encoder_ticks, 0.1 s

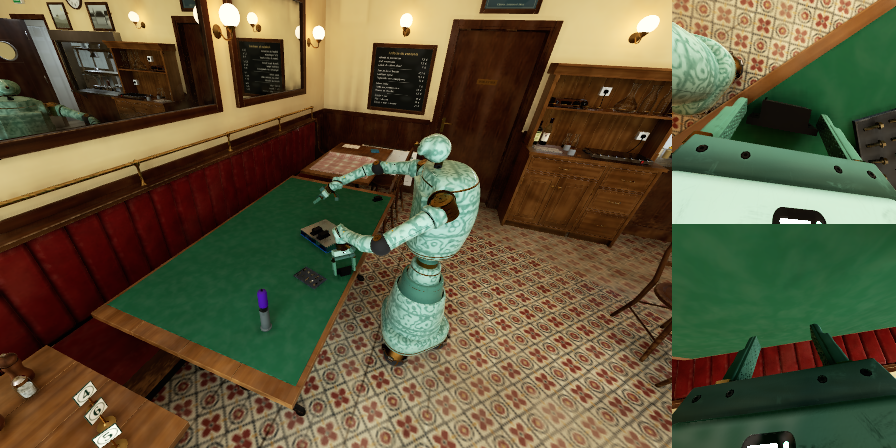R joints 86 35 -114 45 -109 24 31, 732 -415 107, 70 -8 -71, 12 99 0, 71. L joints 67 25 -85 75 102 -118 32, 472 211 20, -18 31 -93, 87 50 0, 98. Torso joints 330. Base. Camera 435 1353 996, 7 -85 -52, -99 -11 4
3025,2451,746,2555,811,2316,2404,71,2805,2333,1078,2902,3208,704,2413,98,330,0,0,2048

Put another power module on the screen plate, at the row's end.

3025,2452,746,2556,810,2316,2405,71,2801,2340,1081,2915,3198,714,2412,98,330,0,0,2048
